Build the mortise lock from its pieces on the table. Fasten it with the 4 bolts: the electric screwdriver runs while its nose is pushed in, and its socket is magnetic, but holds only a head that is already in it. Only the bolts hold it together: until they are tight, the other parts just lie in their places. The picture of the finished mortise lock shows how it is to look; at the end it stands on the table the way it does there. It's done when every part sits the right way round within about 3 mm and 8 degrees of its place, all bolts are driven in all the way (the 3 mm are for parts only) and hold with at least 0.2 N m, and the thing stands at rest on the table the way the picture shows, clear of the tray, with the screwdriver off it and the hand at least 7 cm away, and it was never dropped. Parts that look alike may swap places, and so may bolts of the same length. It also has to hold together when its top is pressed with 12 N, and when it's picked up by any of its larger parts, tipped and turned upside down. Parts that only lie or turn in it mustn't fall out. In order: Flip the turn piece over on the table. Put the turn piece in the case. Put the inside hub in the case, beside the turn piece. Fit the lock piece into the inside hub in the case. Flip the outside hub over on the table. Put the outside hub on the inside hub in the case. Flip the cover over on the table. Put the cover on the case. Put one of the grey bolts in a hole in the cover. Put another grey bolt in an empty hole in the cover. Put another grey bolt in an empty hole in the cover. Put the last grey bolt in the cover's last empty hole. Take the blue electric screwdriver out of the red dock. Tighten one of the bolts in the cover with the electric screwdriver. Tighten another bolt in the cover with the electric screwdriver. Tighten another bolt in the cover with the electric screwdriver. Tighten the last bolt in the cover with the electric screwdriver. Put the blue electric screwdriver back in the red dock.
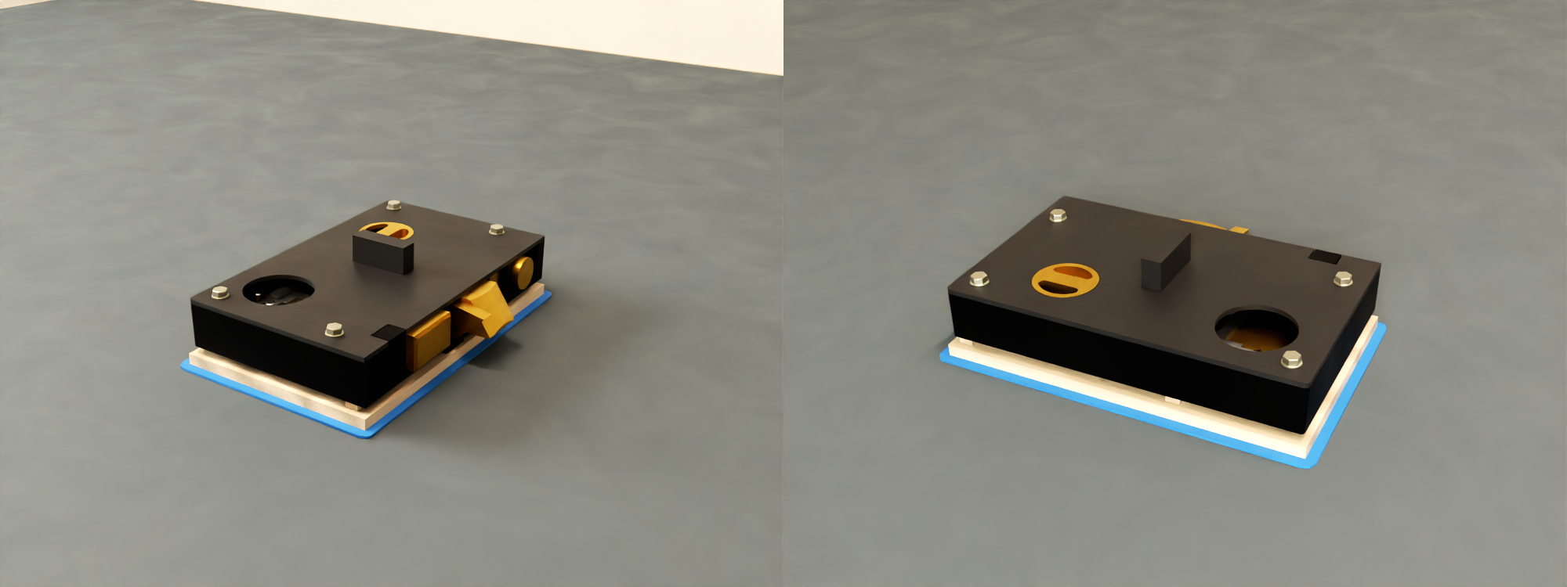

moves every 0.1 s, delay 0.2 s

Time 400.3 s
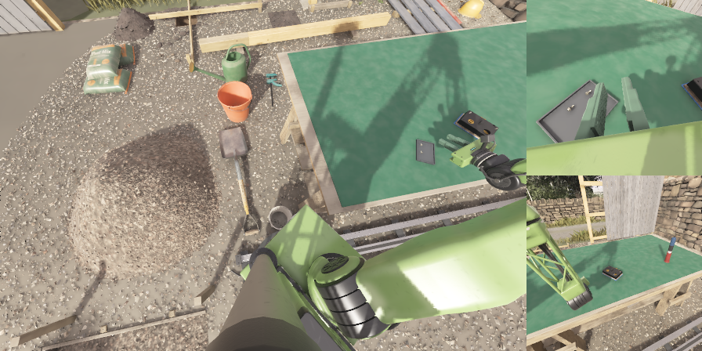C568 R694668352486542590592471528024e680527285

R478515482496525518500
R482515485495521515500
R488513492496515510500
R493509497498509505500
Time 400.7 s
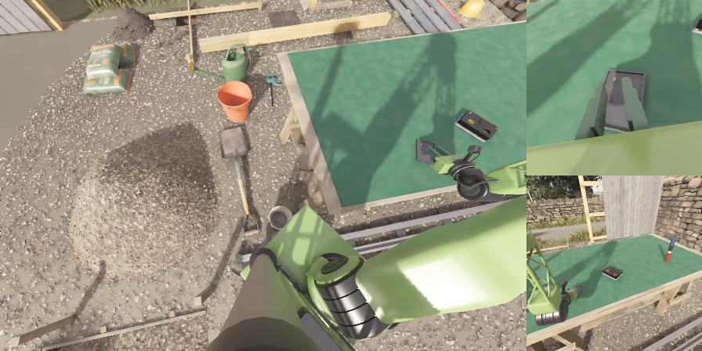C568 R686674345505546588600494497024e678527288

R498504499499504502500
R500500500
hold
hold
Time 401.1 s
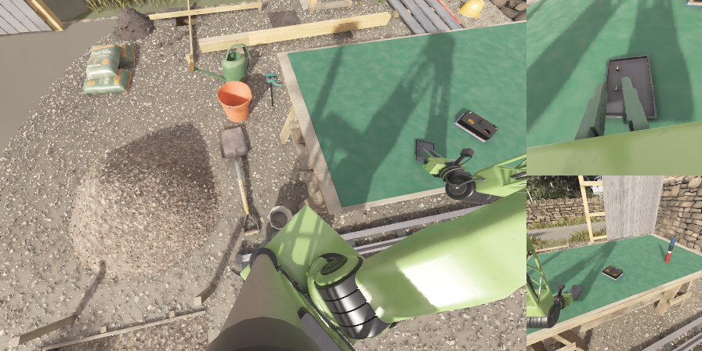C568 R684676344510548587599499489024e677528291

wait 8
R500500500500500500489
R500501501500501500500
R501503503500502500500
R501504505500503500500
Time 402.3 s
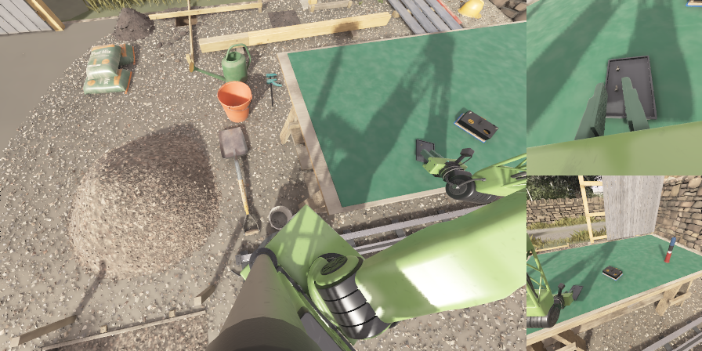C568 R684676344510548587599499489018e677528291

R501504505500504500500
R501504505500504500500
R501504504500503500500
R500504504500503500500
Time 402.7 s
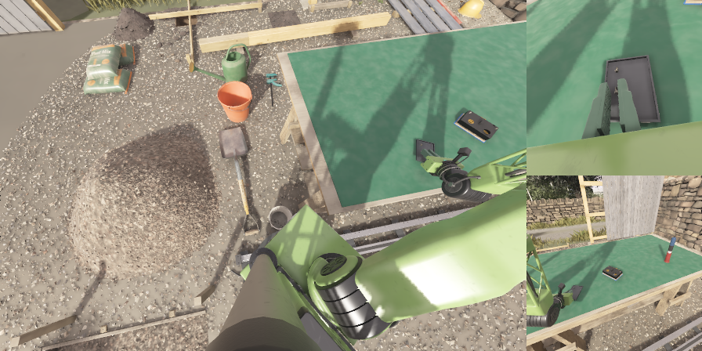C568 R684678346515548586599499484013e676530295

R500504504500503500500
R500504503500503500500
R500504501
R500500500500500500500
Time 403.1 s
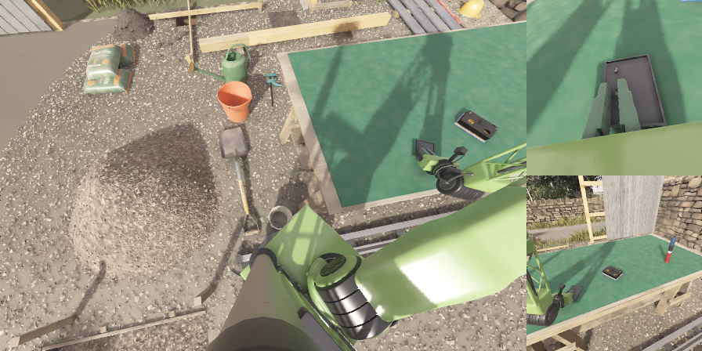C568 R684679348518548586598499480013e676532298

hold
hold
hold
hold
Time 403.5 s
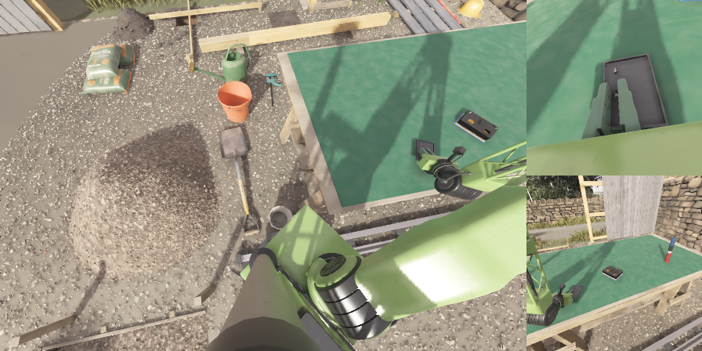C568 R684679348519548586598499479013e676532298

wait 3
R501501501
R501503501
R501504500500501500500
R501503500
R500500500500500500500
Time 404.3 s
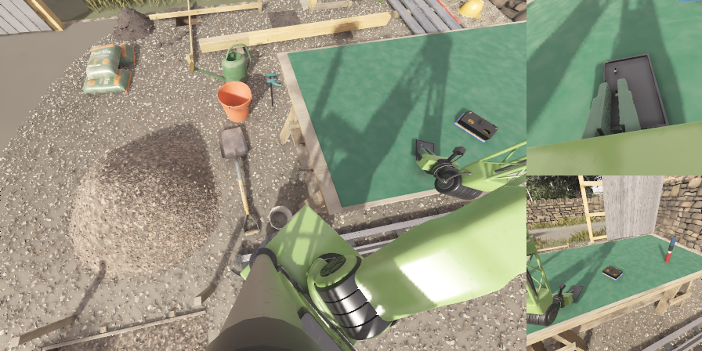C568 R684680348519548585598499479013e676532298

hold
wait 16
R500501499499500500496
hold
hold
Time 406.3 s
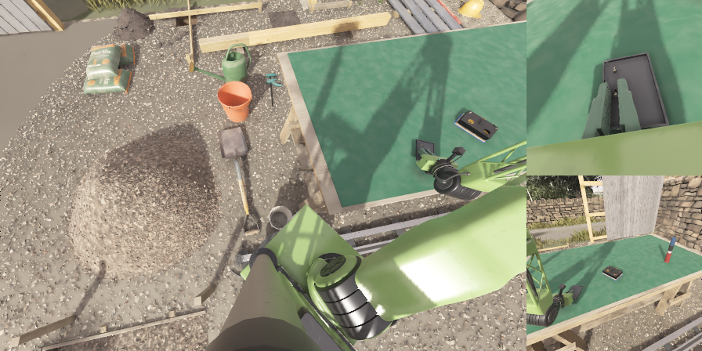C568 R684680348519548585598499479013e676532298

hold
R500500500500500500492
hold
hold
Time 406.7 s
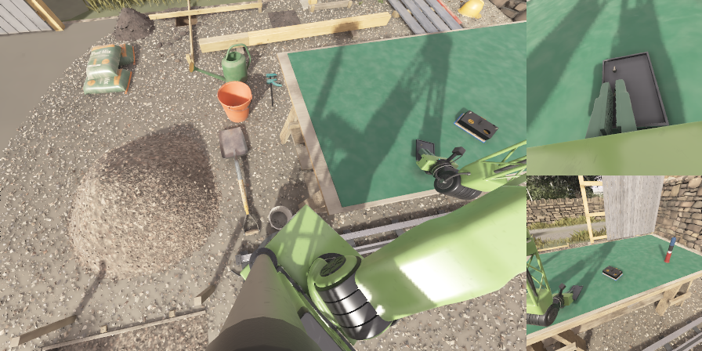C568 R684680348519549585598499479007e676532298

hold
hold
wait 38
R500498501500499499500
R501490502501496497500
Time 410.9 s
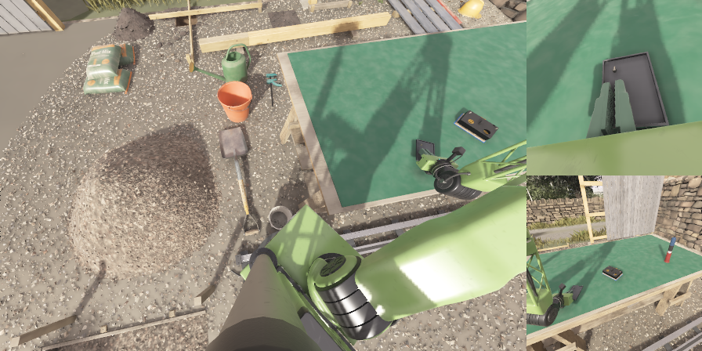C568 R684680348519549585598499479006e676532298

R504482505501491493500
R508480509502483486500
R512483513503477480500
R514487514503475478500
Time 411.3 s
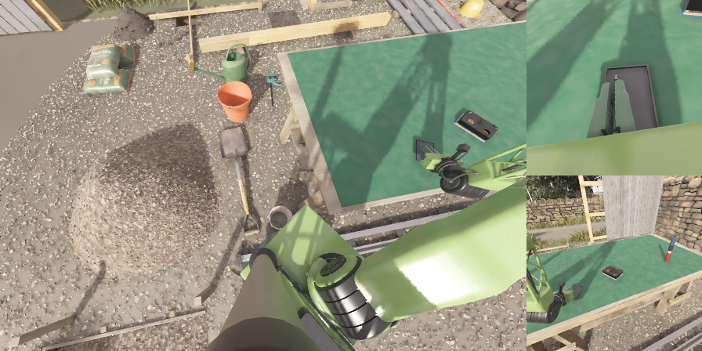C568 R687674350512545588599487493006e675528294

R515488515503475477500
R515490515503475476500
R515492513503475476500
R516493512503476476500
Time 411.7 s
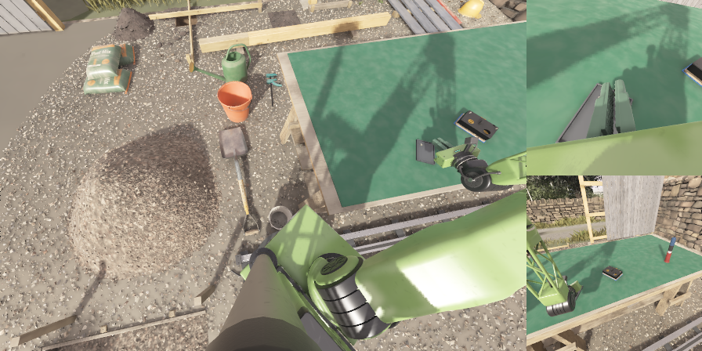C568 R695667359490541591580449532006e677527290

R516494512503476476500
R516496512503477476500
R517497512503477476500
R516497511503477476500
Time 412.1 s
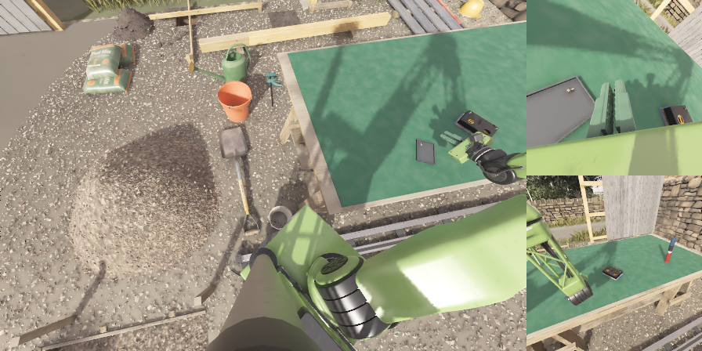C568 R701664364475543587546426550006e679529289

R515498511503477475500
R516499511502476475500
R517499511502476476500
R517500510502476477500
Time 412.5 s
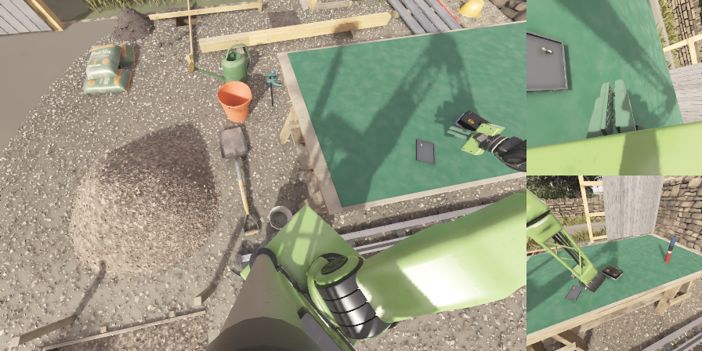C568 R708662370462551577495416554006e679531291

R517501510502476476500
R518501511502476476500
R518501510501476477500
R519502509500475477500
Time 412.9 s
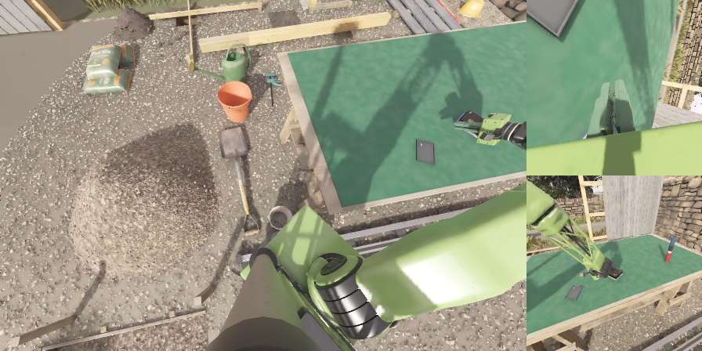C568 R714662375456564563447425540006e679533295

R520503509500474477500
R520504510500474478500
R520504510499474479500
R520504510499474479500
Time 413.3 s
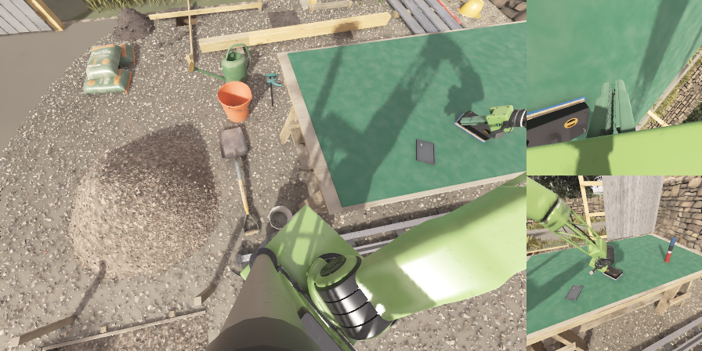C568 R723663380460580544412453506006e678536300

R520505510498473479500
R521506510497472480500
R521507510496472481500
R520508509495472482500
